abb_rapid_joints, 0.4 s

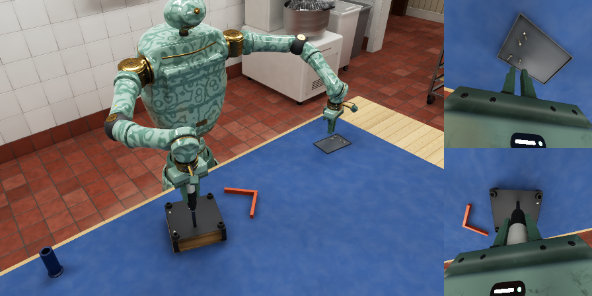R joints 86 39 -65 67 119 -126 -107, 599 -328 213, 0 0 -100, -8 -100 0, 30. L joints 87 67 -104 77 112 -76 -135, 478 500 48, 0 0 -100, 23 -97 0, 12. Torso joints 300. Base. Camera 1365 -722 1008, -67 46 -59, 59 81 -5
T_ROB_R: MoveAbsJ [85.7,39.3,-65.0,67.2,118.7,-126.3,-106.5], vmax, fine, tool0;
T_ROB_R: g_MoveTo 29.8;
T_ROB_L: MoveAbsJ [86.7,67.0,-104.2,77.0,112.2,-75.8,-135.0], vmax, fine, tool0;
T_ROB_L: g_MoveTo 12.1;
Set_torso [300.1];
Set_base [0.0,0.0,0.0];

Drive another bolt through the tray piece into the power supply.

T_ROB_R: MoveAbsJ [85.1,39.1,-65.0,66.8,117.8,-125.6,-107.1], vmax, fine, tool0;
T_ROB_R: g_MoveTo 0.1;
T_ROB_L: MoveAbsJ [86.7,66.9,-104.2,76.9,112.3,-75.9,-134.9], vmax, fine, tool0;
T_ROB_L: g_MoveTo 22.1;
